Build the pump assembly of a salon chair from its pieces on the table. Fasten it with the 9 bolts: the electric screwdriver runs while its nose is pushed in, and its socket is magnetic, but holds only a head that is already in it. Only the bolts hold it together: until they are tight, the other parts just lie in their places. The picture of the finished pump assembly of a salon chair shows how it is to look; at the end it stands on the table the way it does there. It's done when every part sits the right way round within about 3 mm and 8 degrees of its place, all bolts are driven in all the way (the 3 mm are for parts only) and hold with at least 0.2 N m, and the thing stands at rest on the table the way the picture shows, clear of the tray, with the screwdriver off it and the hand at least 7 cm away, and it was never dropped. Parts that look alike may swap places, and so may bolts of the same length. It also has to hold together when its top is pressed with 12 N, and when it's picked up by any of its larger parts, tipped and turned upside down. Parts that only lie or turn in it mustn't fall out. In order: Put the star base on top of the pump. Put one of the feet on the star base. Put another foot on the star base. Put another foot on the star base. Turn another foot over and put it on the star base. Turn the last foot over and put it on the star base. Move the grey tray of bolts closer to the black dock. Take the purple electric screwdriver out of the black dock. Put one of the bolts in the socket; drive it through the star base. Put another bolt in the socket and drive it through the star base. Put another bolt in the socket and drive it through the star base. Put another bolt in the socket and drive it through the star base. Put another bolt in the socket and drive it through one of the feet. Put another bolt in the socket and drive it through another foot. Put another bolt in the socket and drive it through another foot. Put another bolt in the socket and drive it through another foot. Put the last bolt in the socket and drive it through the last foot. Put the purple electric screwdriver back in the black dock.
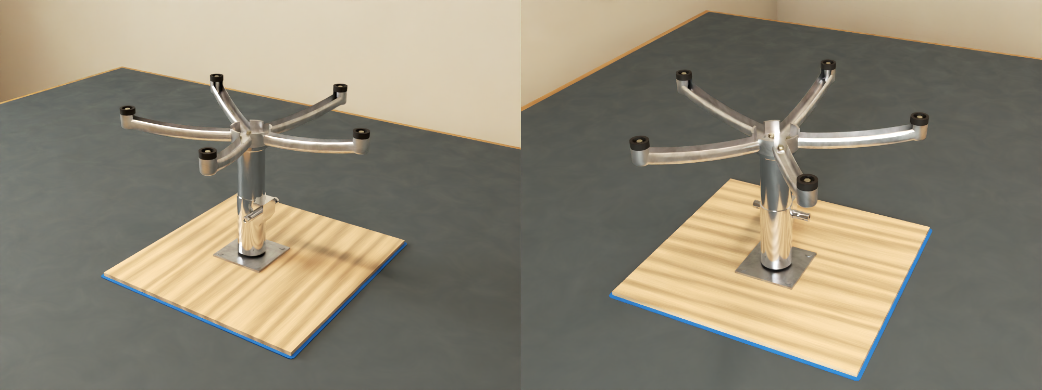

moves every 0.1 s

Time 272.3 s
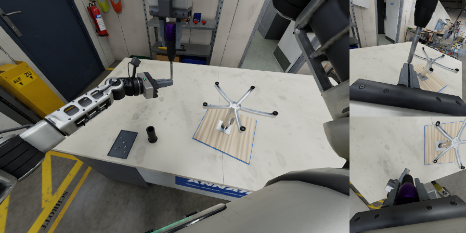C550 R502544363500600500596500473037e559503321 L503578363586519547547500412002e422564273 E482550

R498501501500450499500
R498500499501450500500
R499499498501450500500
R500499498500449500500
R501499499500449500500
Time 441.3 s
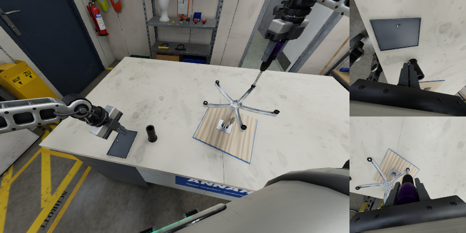C550 R600561377500600501595500531037e608516305 L453615325535592519544465583002e395535262 E482550

L510480512521530494500
L510480511523529495500
L510480511524528495500
L510479511525527496500
L509479512527526497500
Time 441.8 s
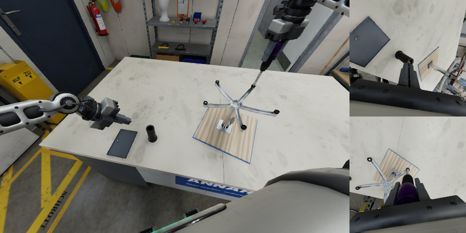C550 R600561377500600501595500531037e608516305 L459604331557576531571435528002e391541255 E482550

L510479512528524498500
L510479511529522498500
L509478511531521499500
L509478511532520500500
L509478511532518500500
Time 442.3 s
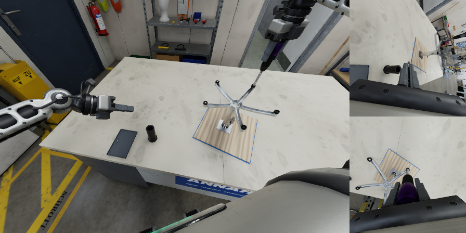C550 R600561377500600501595500531037e608516305 L464592338574554540567438460002e392551252 E482550

L509478511533516500500
L509478511534514501500
L508479510533513501500
L507482508530510501500
L506484507526507501500
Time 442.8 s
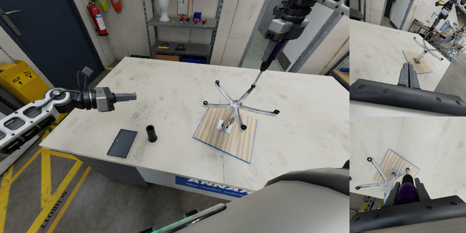C550 R600561377500600501595500531037e608516305 L468580343584529545552478417002e397563251 E482550

L505487506521505501500
L504490505516503501500
L502495503509502501500
hold
hold
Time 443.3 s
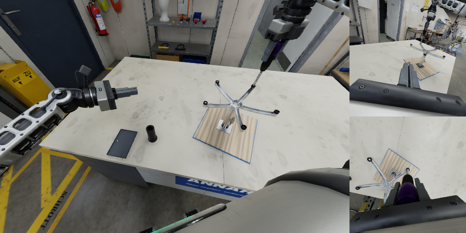C550 R600561377500600501595500531037e608516305 L470576345587519546547500412002e400568251 E482550

hold
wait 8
R501500500
hold
R502500501
hold
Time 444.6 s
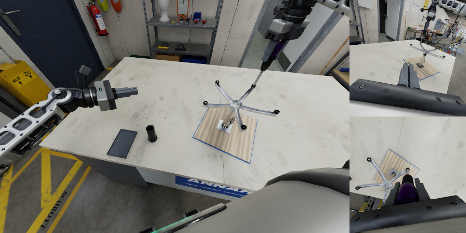C550 R600561377500600500595500531037e608516306 L470576345587519546547500412002e400568251 E482550

hold
R500500500
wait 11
R500501500
R499503500
R499506500
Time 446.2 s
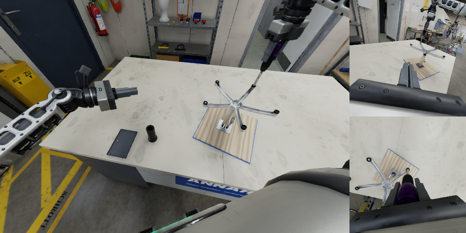C550 R600562377500600501595499531037e608516306 L470576345587519546547500412002e400568251 E482550

R500508500 L500500500
R500508500
R500507500
hold
hold
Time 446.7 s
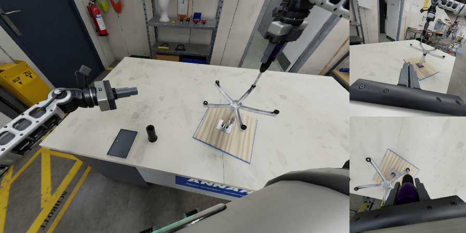C550 R600562377501600501595499531037e608517306 L470576345587519546547500412002e400568251 E482550

hold
R500508501
hold
hold
hold
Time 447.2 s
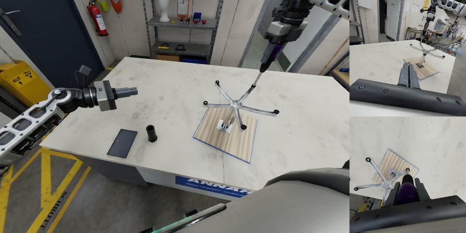C550 R600563377501600501595499531037e608517306 L470576345587519546547500412002e400568252 E482550

hold
hold
hold
hold
R501508500
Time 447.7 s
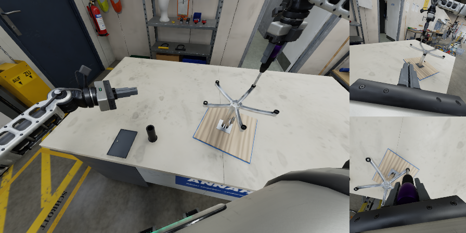C550 R600563377501600501595499531037e608517306 L470576345587519546547500412002e400568251 E482550

hold
hold
hold
hold
hold
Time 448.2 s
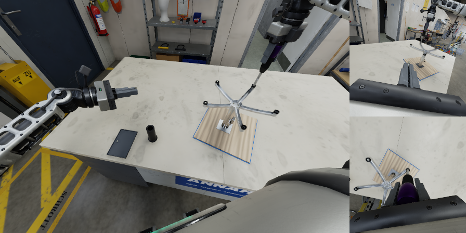C550 R600563377500600501595499531037e608517306 L470576345587519546547500412002e400568251 E482550

hold
hold
hold
hold
hold
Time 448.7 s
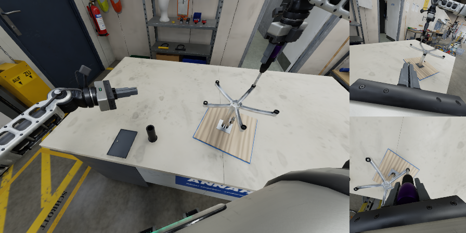C550 R600563377500600501595499531037e608517306 L470576345587519546547500412002e400568251 E482550

hold
hold
R500507500
hold
hold
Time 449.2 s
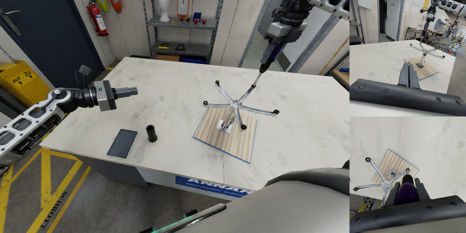C550 R600563377501600501595499531037e608517306 L470576345587519546547500412002e400568251 E482550

hold
R501507501
hold
hold
hold
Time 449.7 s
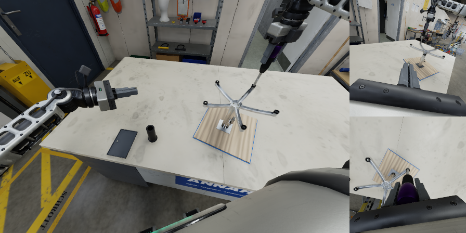C550 R600563377500600501595499531037e608517306 L470576345587519546547500412002e400568251 E482550

hold
hold
R500507500
hold
hold
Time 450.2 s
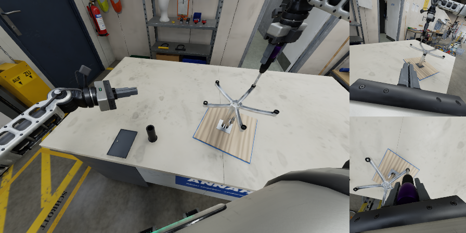C550 R600563377501600501595499532037e608517306 L470576345587519546547500412002e400568251 E482550

hold
hold
hold
hold
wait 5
R500505500 L503500502
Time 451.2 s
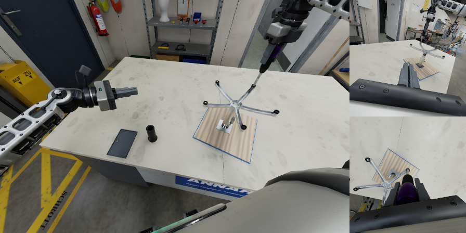C550 R600563377501600501595499531037e608517306 L470576345587519546547500412002e400568251 E482550

R500499501 L512500507
R501492500 L521501512
R500487500 L529501516
R497478499 L534500517
R488472498 L536499518
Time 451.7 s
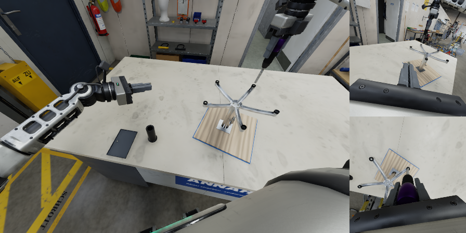C550 R599556376500600500595500531037e607515306 L484576353587519546547500412002e407568260 E482550

R478474497 L535500519
R464481495 L532500517
R454488493 L527501514
R450491492 L521500511
R449491492e488490506 L517500509
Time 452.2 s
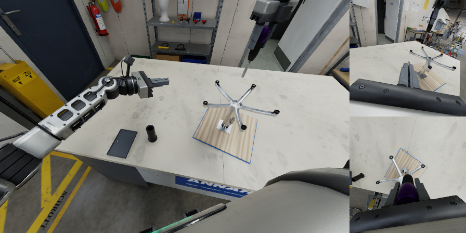C550 R577548373500600501595499531037e604511307 L499576361587519546547500412002e420567270 E482550

R450491492 L512500506
R450490493 L507500504
R449491493 L503500502
R448491492
R449490492
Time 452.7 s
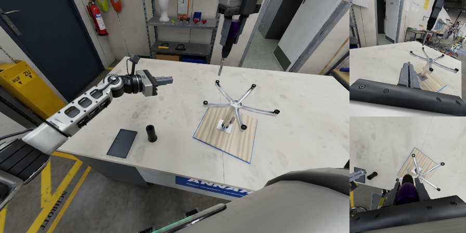C550 R549543369500600500595499531037e593506313 L502576363587519546547500412002e423566273 E482550

R451489492 L500500499
R452489492
R452490492e469489507
R450491492 Le498498501
R451490492500500500500
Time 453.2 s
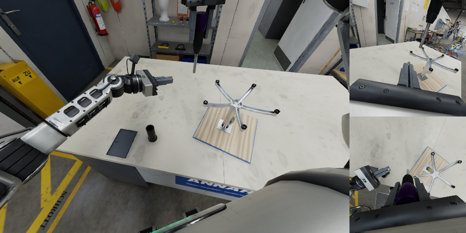C550 R522538364500600500595500531037e576500317 L503575363587519546547500412002e423566273 E482550

R454491493
R459493494
R467495495
R476497495
R487503497
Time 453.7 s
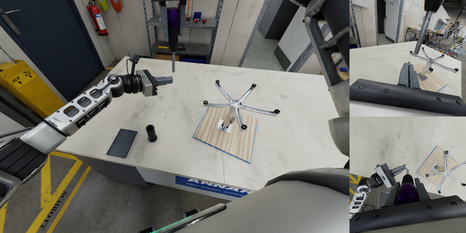C550 R503535361500600500595499531037e560498319 L503575363587519546547500412002e422566273 E482550

R495507499
hold
hold
hold
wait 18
R499502501
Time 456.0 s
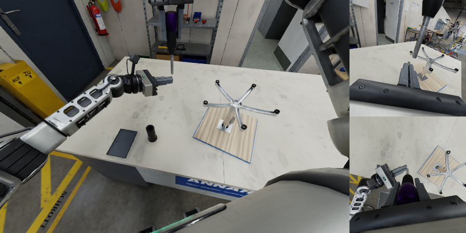C550 R503537361500600500595500531037e559499319 L502575363587519546547500412002e422566273 E482550

R499506504
R498508506
R499507504
R499504501 L500499500
R500503500
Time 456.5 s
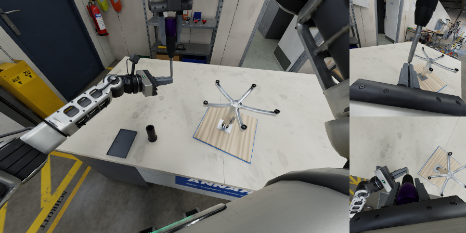C550 R502541363500600500595500531037e558501320 L502575363587519546547500412002e422565273 E482550

R500502500500510500500
R500501501500529500500
R499500501500543500500
R498500499500548500500
R499500497500548500500e502493497 L500499500501500499500
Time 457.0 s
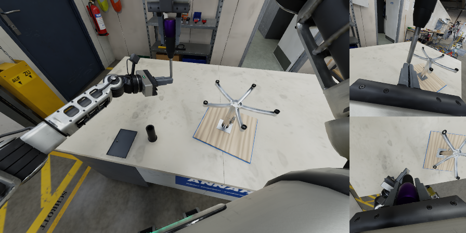C550 R502541363500600500597500475037e558500320 L502576363587520546547500412002e422565273 E482550

R501500497500547501500
R503500498
R503501501500488500500
R502500502500461499500
R499500502500452499500
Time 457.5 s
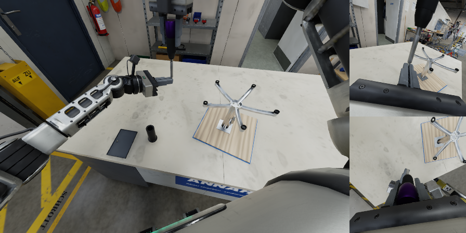C550 R503542363500600500593500463037e559500319 L503576363587519546547500412002e423566273 E482550

R498501501500450500500
R497501499500450500500
R499500499500450500500
R500500498500449500500
R501500499500450501500
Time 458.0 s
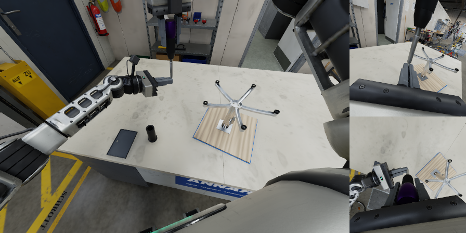C550 R502542363501600501584499555037e558502320 L502576363587519546547500412002e423566273 E482550

R501500500500450500500
R500500500500452500500
R499500500500455500500
R499499500500479500500
R500499500500517500500e499496498
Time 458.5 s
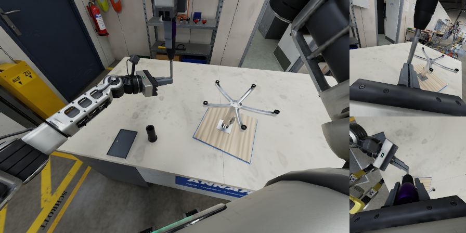C550 R502542363500600500523500597037e559504321 L502576363587519546547500412002e423566273 E482550

R500500500500542500500
R500499500500549500500
R500499500500549500500 L500499500
R500500500500547500500
R500500500500536500500
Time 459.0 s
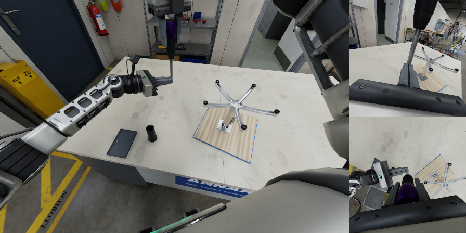C550 R502542363500600500589500546037e558502320 L503575363587519546547500412001e423566273 E482550

R500499500500517500500
hold
hold
hold
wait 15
L500500500500500500514
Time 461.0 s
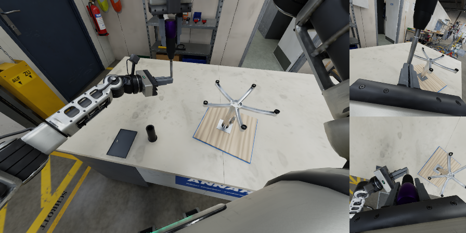C550 R502542363500600500595500532037e558502320 L503575363587519546547500412002e423566273 E482550

L500500500500500500508
hold
hold
L497501498
L488503493
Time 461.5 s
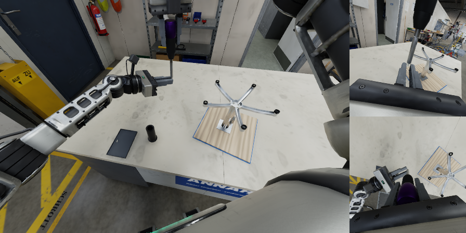C550 R502542363500600500595500532037e558502320 L501576362587519546547500412009e422566272 E482550

L477504487
L467502482
R503497499 L461502479499500503510
R511489497 L459509479498501509500
R521480494 L461519480496502516500
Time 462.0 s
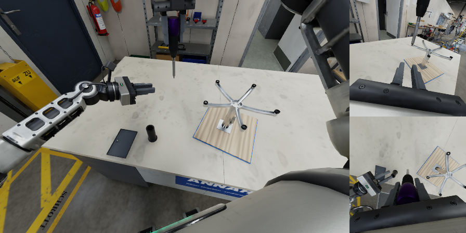C550 R506539362501600500595499532037e560501320 L482580352584528546547503412019e408565262 E482550

R531474491 L463530481493503523500
R538474486 L463537482492503527500
R540483479e543492487 L463539483492504529500
R541494474 L462539482491505529500
R541503471 L461538482490505529500
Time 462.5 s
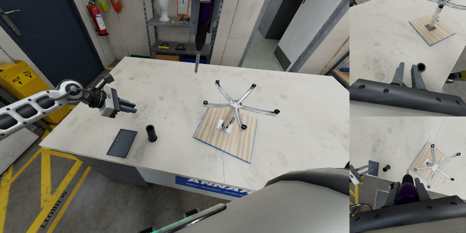C550 R527531352500600501595499532037e581497314 L461600342561573532536510407019e397552259 E482550

R539509469 L461537482490505529500
R537513468 L462535482489506528500
R536515468 L462534481489506528500
R536517468 L462534481488507527500e509490513
R536518467 L465534483488507525500
